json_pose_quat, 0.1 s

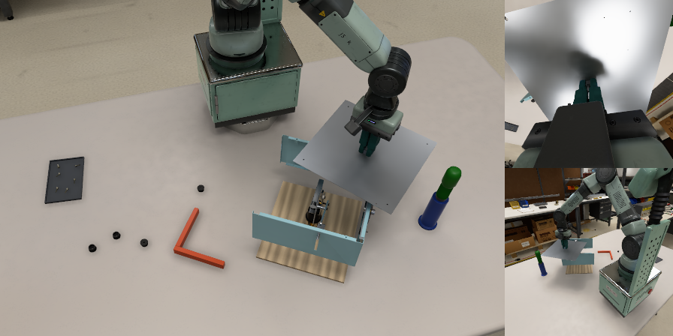R 421 168 244, 0 0 -100, 78 62 0, 8. Camera 1046 -285 1085, -60 17 -78, 27 96 0
{"arm": {"position": [0.421, 0.168, 0.244], "rotation": [0.002, -0.435, -0.900, 0.001], "gripper": 0.008}}

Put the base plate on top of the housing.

{"arm": {"position": [0.450, 0.129, 0.245], "rotation": [0.002, -0.347, -0.938, 0.001], "gripper": 0.000}}
